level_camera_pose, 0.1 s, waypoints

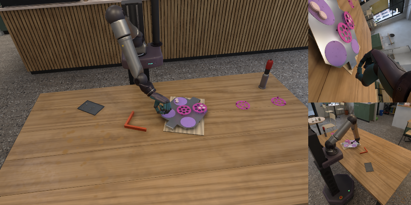R 19 804 889, 4 88 -48, 98 -13 -16, 0, tips 17 38 106, 19 51 108, 6 44 72, -10 40 64, -22 39 57. Base. Camera 877, -3 62 78, 100 4 0
R505701472504588452598487484000t500500500i500500500m500500500r500500500l500500500 B500500500

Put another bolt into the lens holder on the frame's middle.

R519700476512584448599493512000t499501500i500499499m500499499l501500499
